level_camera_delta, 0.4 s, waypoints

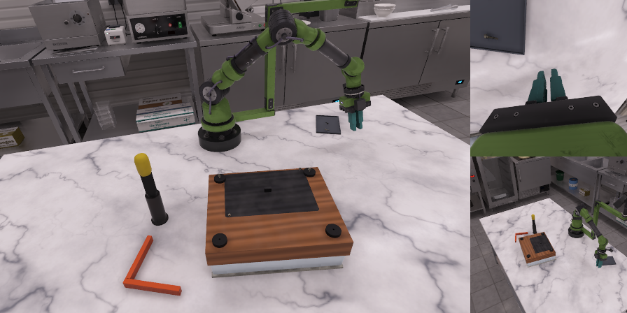R 428 538 916, 19 97 -14, 97 -17 18, 13. Camera 592, -3 58 81, 100 5 0

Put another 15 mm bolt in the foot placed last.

R453501576510494517500
